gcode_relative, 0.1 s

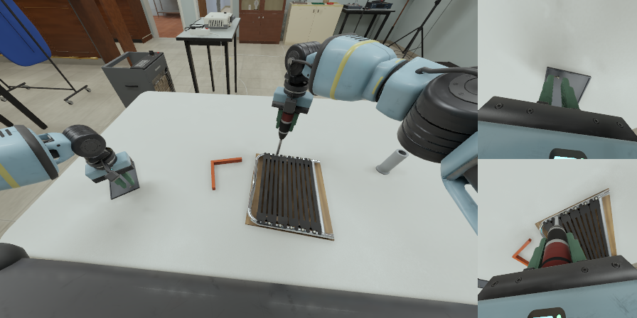R 661 -117 180, -3 1 -100, -30 -95 0, 37. L 469 436 36, 0 0 -100, -58 81 0, 16. Base. Head 5 50. Camera 197 7 532, 64 5 -76, 8 -100 0

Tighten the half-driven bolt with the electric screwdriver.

T1 G91 G1 X-5.4 Y1.1 Z6.1 A0.0 B0.0 C0.0 S25.1
T2 G91 G1 X0.1 Y0.5 Z-5.6
